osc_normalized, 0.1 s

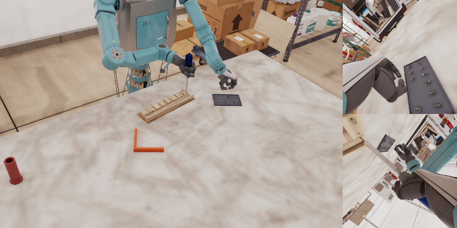R 514 -10 182, 94 -33 -4, 33 94 -2, 0, tips 37 63 103, 20 34 73, 6 33 72. L 569 206 43, 0 -1 -100, -21 -98 1, 0, tips 18 -36 106, 19 -58 108, 6 -44 74. Base. Camera 1548 -922 1060, -61 47 -64, 57 82 6

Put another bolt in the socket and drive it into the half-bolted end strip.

[-0.008, 0.007, 0.002, 0.000, 0.000, 0.000, 1.00, 0.000, 0.000, 0.000, 0.000, 0.000, 0.000, 0.000, 0.000, 0.000, 0.000, 0.000, 0.000, 0.000, 0.000, 0.000, 1.00, 0.000, 0.000, 0.000, 0.000, 0.000, 0.000, 0.000, 0.000, 0.000, 0.000, 0.000, 0.000]
